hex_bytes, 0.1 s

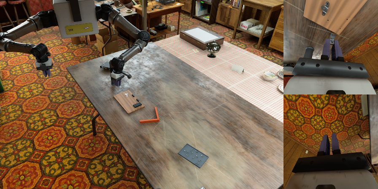R -649 799 1264, 0 100 0, 98 0 19, 10. L -205 981 1391, -9 99 -7, -60 -11 -79, 10. Base. Camera 1083, -1 62 79, 100 2 0

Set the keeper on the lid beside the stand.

800800800800800800E538187C288985B802908FFF800800800
